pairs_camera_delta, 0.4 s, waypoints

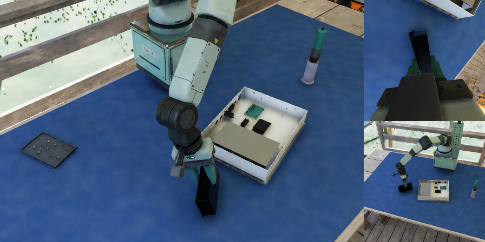R 60 150 933, 32 73 60, 93 -14 -33, 33. Camera 830, 0 -74 -68

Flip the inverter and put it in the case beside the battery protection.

position x=-13 y=+7 z=+11 rotation rx=-3.9 ry=+16.7 rz=-18.2 grip=-32
